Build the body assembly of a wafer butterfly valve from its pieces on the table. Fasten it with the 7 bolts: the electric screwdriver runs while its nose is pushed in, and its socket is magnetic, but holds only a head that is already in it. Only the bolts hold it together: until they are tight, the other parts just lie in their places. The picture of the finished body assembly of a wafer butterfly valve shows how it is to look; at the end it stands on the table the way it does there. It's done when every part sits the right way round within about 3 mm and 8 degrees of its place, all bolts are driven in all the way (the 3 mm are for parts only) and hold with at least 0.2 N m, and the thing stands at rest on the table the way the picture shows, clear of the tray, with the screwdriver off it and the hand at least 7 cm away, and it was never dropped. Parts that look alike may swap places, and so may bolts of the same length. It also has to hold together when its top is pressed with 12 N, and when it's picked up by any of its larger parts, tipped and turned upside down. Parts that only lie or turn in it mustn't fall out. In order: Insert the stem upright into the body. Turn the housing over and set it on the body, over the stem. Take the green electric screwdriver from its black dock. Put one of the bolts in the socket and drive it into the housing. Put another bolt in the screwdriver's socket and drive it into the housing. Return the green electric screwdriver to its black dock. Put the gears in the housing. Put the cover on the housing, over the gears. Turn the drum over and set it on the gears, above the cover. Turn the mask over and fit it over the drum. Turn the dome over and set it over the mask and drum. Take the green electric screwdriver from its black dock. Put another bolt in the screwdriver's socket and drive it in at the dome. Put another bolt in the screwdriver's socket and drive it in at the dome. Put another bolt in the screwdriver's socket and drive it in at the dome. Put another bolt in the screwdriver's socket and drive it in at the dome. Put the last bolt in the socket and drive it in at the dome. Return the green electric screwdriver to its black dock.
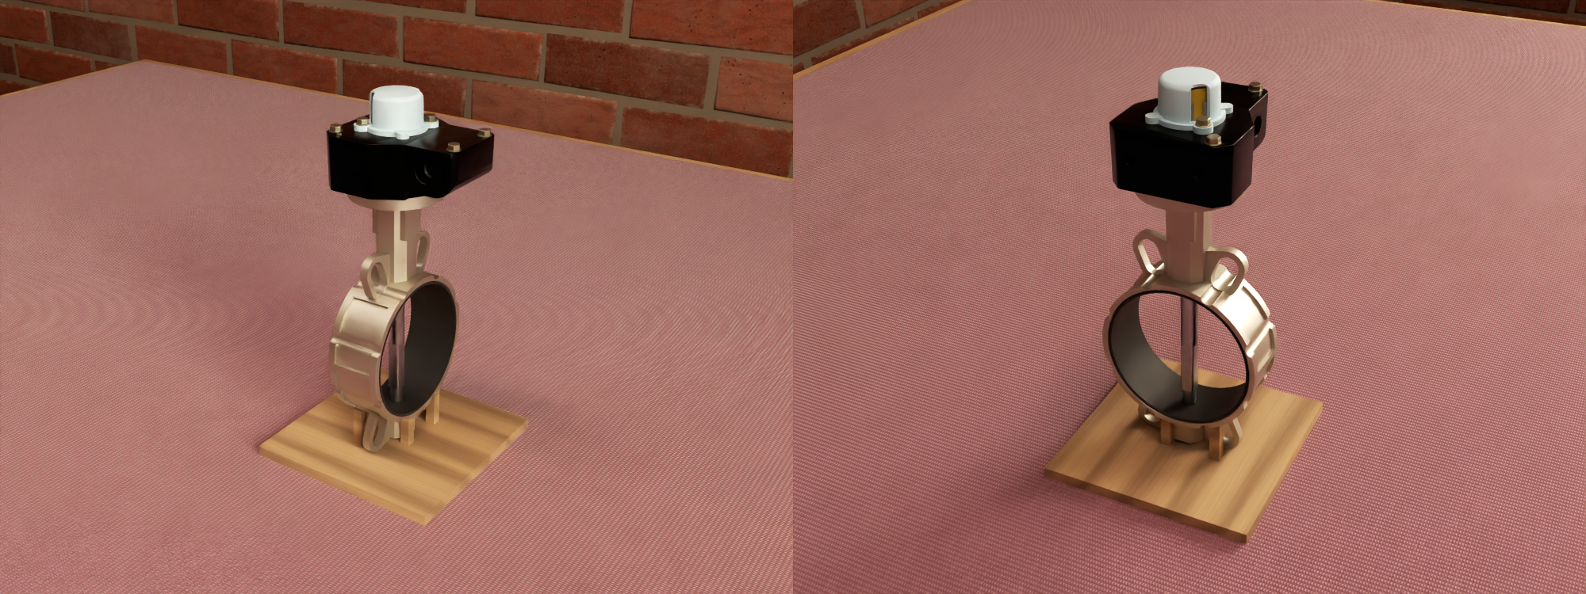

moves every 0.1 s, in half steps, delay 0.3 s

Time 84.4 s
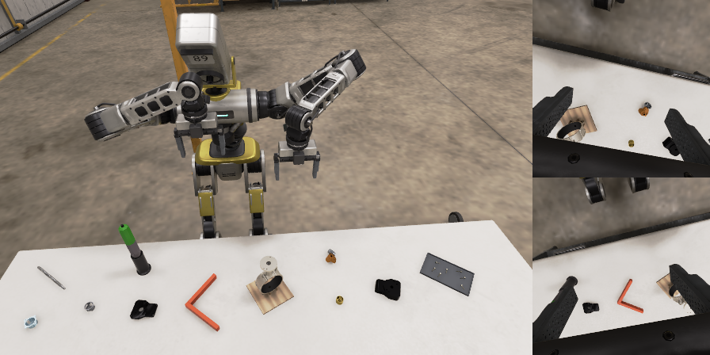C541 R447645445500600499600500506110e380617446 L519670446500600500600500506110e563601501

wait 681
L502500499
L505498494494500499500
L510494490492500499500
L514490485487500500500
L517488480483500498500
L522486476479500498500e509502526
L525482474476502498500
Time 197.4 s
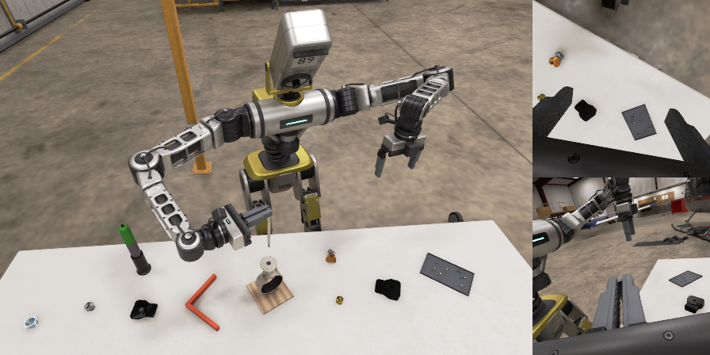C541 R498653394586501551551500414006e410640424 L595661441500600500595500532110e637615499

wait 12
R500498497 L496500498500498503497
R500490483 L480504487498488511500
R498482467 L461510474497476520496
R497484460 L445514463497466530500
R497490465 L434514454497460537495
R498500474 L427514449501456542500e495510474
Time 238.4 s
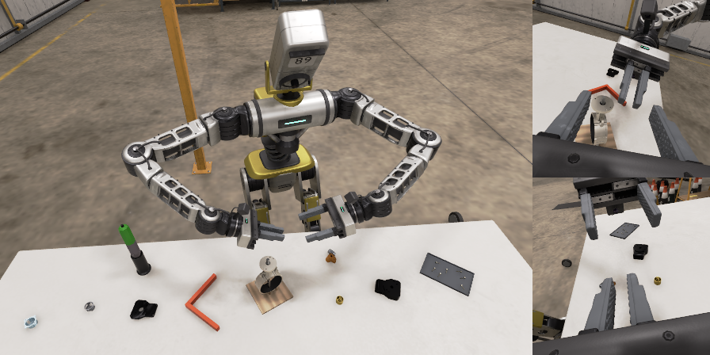C541 R500682397593536498501492400016e394641448 L512672393404526491490500600070e612648447

B500500438
R506500498500498500500 L506500498500498500500 B500500447
R521500492500494500500 L522500493500494500500 B500500460
R532500486500492500500 L534500489500492500500 B500500475
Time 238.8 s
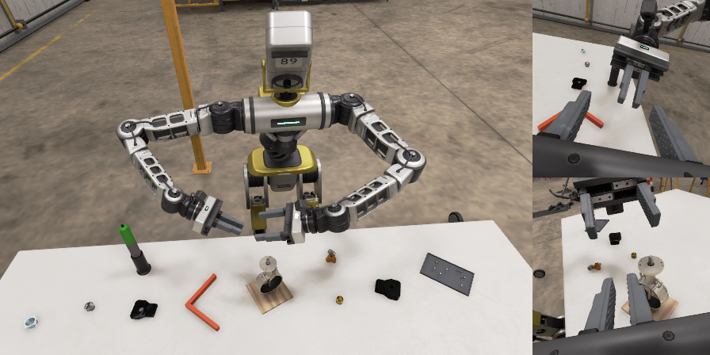C541 R470682404589536473474491404016e383641479 L482672397405526516517500599070e592649426

R541500482500490500500e510496450 L544500485500488500500 B500500490
R543500481500488500500 L546498485500488500500
R535500484500490500500 L539500489500490500500
R521500492500494500500 L522502493500494500500
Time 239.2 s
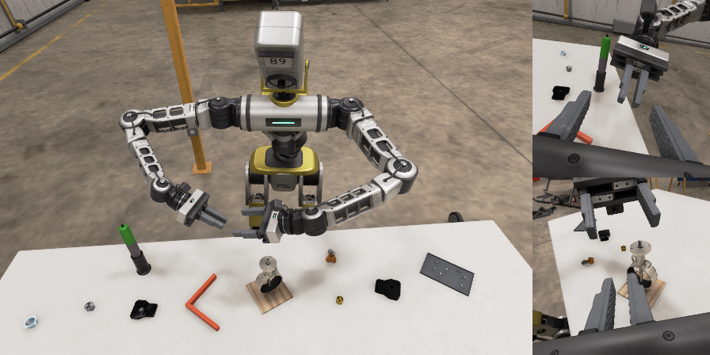C541 R464682407588535467468491406016e382641485 L475672399406527523523500597070e590649421

R508498497
R502500499 L501498502
R502500499 L501498502
L502500499
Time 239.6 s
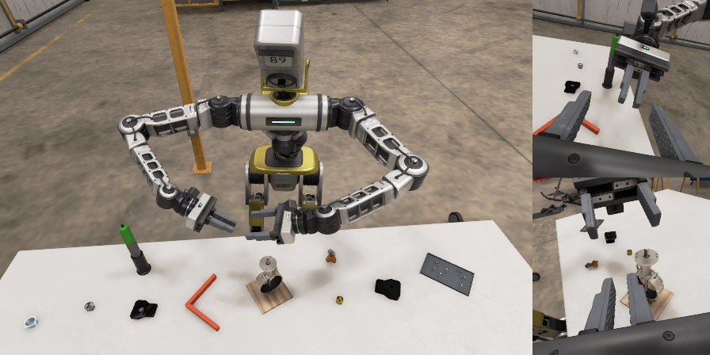C541 R471682404590535474475492404016e384641476 L483672397405527516516500599070e597648424

hold
hold
L500500500
hold
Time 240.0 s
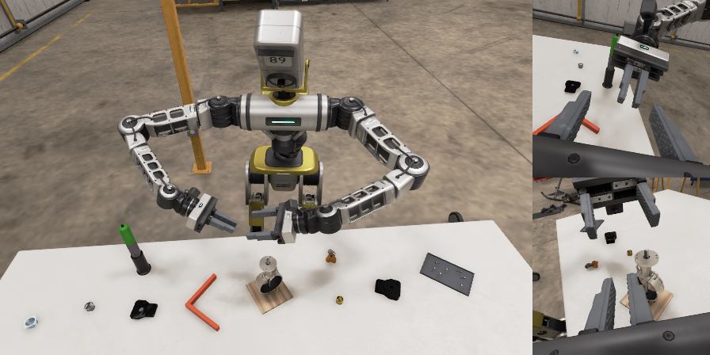C541 R471682404590535473475491404016e384641476 L483672397405527516516500599070e597648424

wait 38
L504502499499500498500
L523510498497500492500
L545520494496500485505
L567530490493500478500
L582536489493502473500
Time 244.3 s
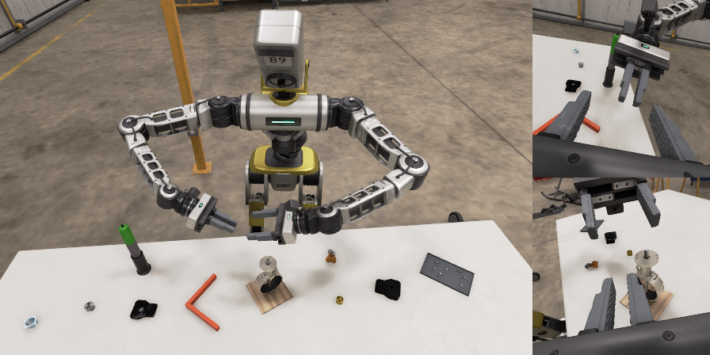C541 R471682404590535473475491404016e384641476 L485673397406529516516500599070e599647425

L590538488493502470500
L595540487492502469500
L595540487491502467500e530462520
Re500500500 L594540485492504466500
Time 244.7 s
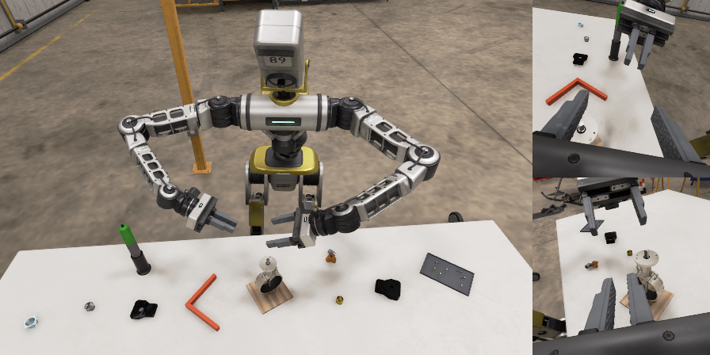C541 R471682404590535473475491404016e384641476 L500679395412545514517502599075e605642428

L594542485492504466500
L596544486493502468504e521478519
L596538486492502469500
L596538486491504467500
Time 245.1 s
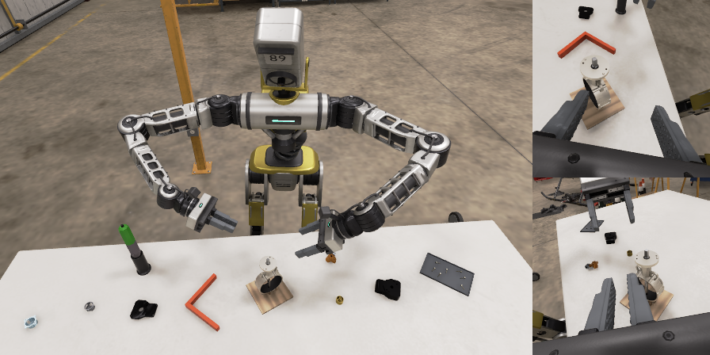C541 R471682404590535473475491404016e384641475 L520688392426566512520504598075e612635432

L596538486492504466500
L599538486493504468500
L600538488493504468500
L599538486493504468504e508488511
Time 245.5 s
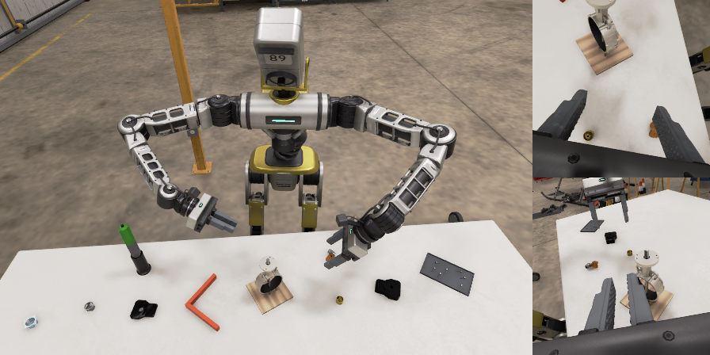C541 R471682404590535473475491404016e384641476 L542697389444582509523505597079e617631437

L598536485493504468500
L598536485492504466500
L598536485493502468500
L596536486495502469500e506512505
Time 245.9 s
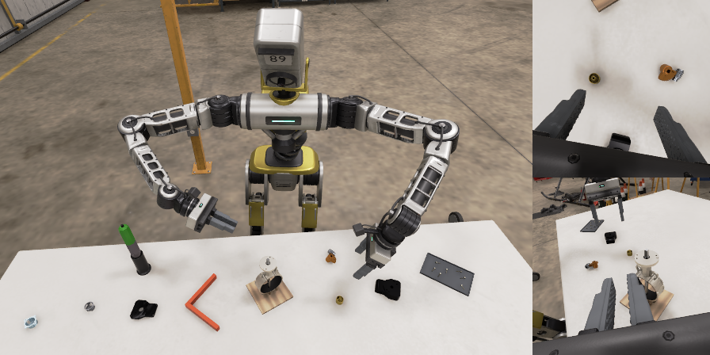C541 R471682404590535473475491404016e384641476 L564705386466594506527504596083e619630440

L583534488494504472500
L566534491496504478500e504518502
L545532494498502484503
L528530497497500490500e500520497
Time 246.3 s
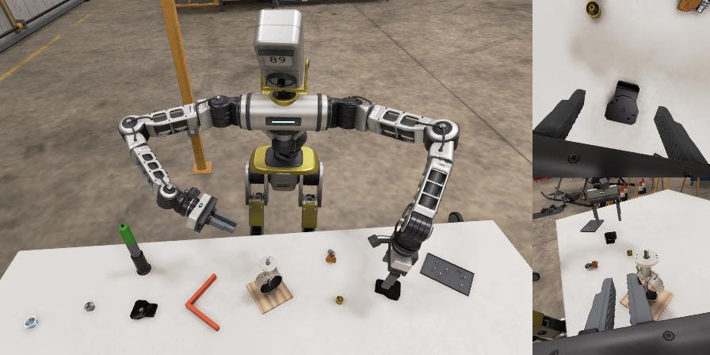C541 R471682404590535473475491404016e384641476 L585713382489599502530502595083e621630441

L512524499499500496496
L503520500
L499512498
hold
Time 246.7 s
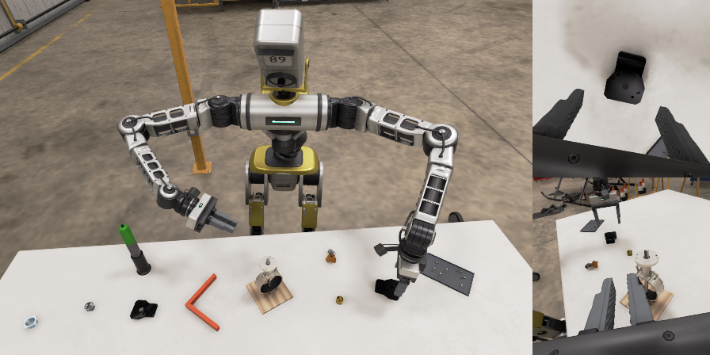C541 R471682404590535473475491404016e384641476 L594720381499600500531501595086e621634441

hold
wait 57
L501506502500500500494
L501518504
L501528504500500500495
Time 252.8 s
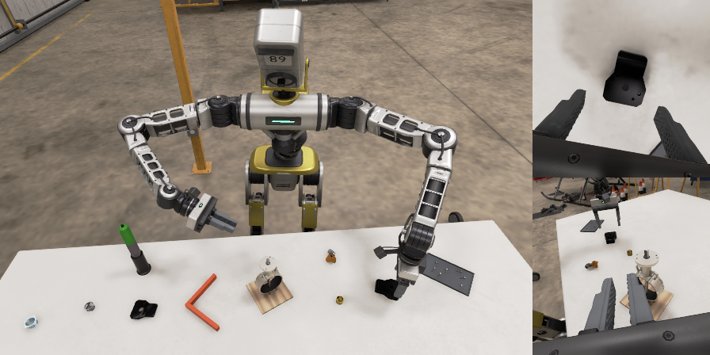C541 R471682404590535473475491404016e384641476 L594722381499600500531500595082e621636441

L500534503
L500534503
L500530503
L501522502
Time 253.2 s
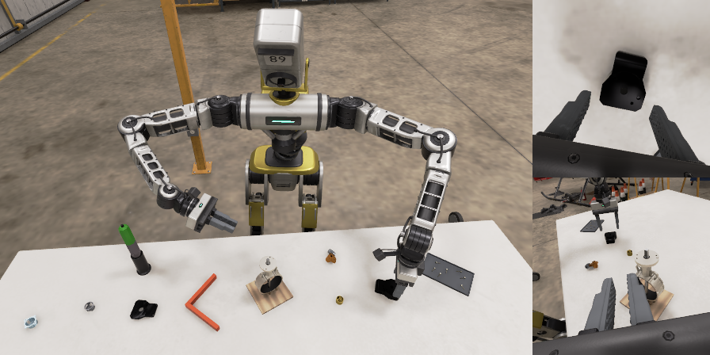C541 R471682404590535473475491404016e384641476 L594726382499600500531500595071e621637440

L500516500
L500510500499500498503
hold
L500500500500500500496
